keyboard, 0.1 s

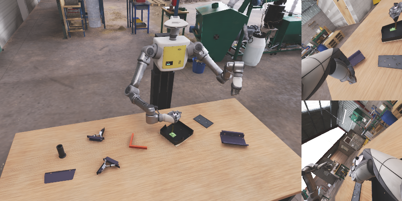R 261 943 1171, 76 -4 65, 65 -3 -76, 0, tips 22 61 117, 21 38 77, 6 37 76, -10 33 70. L 692 874 1324, 0 100 0, 14 0 99, 0, tips 19 -45 122, 20 -54 123, 7 -48 70, -11 -46 62. Base. Camera 1892, 2 58 81, 100 -4 0

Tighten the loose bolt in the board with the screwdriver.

-
